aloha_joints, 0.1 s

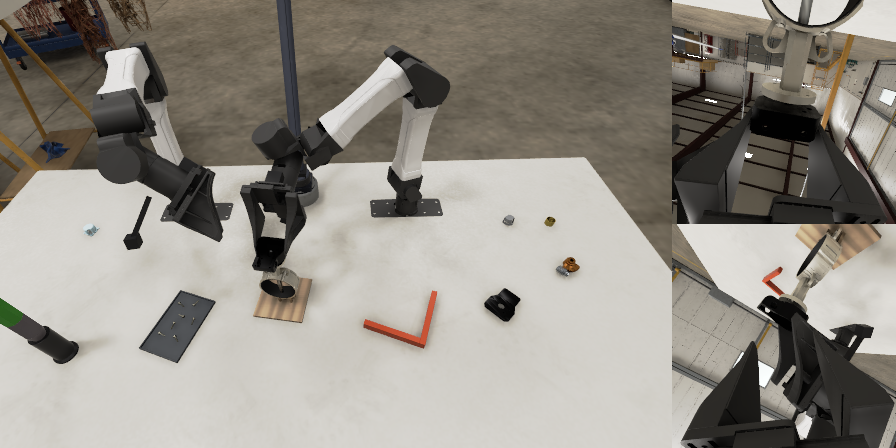R joints 19 -16 106 55 46 -94, 339 -111 232, 16 79 -59, -74 -31 -60, 59. L joints 68 -3 126 -11 147 17, 332 -17 181, 97 -17 -20, 17 98 2, 58. Camera 752 130 717, -66 -3 -75, 0 100 -3
[1.191, -0.052, 2.199, -0.201, 2.559, 0.295, 0.78, 0.335, -0.271, 1.849, 0.965, 0.804, -1.638, 0.78]

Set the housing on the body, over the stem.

[1.191, -0.047, 2.200, -0.205, 2.564, 0.294, 0.72, 0.335, -0.271, 1.849, 0.965, 0.804, -1.638, 0.78]
